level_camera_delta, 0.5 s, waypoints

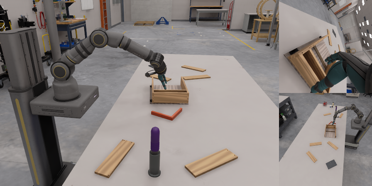R 147 481 1231, 34 94 -2, 6 0 100, 78, tips 13 -6 104, 18 84 105, 3 84 105. Base. Camera 607, 0 40 92, 100 1 0

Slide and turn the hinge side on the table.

R528540519500498500500t500500500i500500500m500500500
